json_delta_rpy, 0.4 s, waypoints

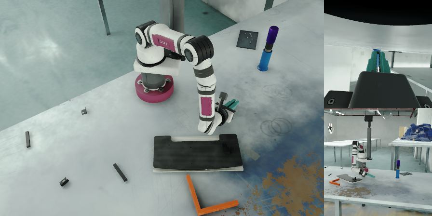R 43 351 21, -84 40 -38, -43 -90 0, 5. Camera 812 264 857, -63 -18 -76, -21 98 -6

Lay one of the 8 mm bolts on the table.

{"arm": {"position": {"x": -0.9, "y": -0.7, "z": -2.4}, "rotation": {"roll": -0.1, "pitch": -0.3, "yaw": 0.0}, "grip": 0.00}}
